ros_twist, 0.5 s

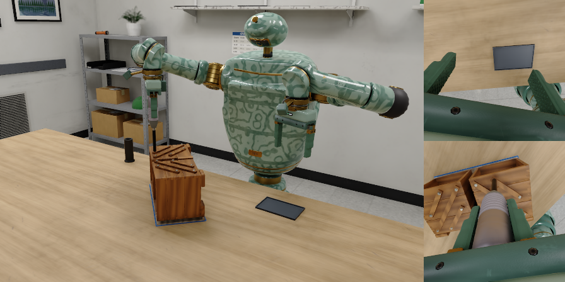R 490 -246 314, 0 0 -100, -71 -70 -1, 34. L 454 250 273, -1 0 -100, -34 -94 0, 100. Base. Camera 1439 567 626, -81 -49 -32, -52 85 2

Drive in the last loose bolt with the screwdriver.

right_twist: {linear: {x: 0.000, y: 0.000, z: -0.001}, angular: {x: 0.00, y: 0.00, z: 0.00}}
right_gripper: {position: 0.025}
left_twist: {linear: {x: 0.000, y: 0.000, z: 0.000}, angular: {x: 0.00, y: 0.00, z: 0.00}}
left_gripper: {position: 0.100}
cmd_vel: {linear: {x: 0.000, y: 0.000}, angular: {z: 0.000}}
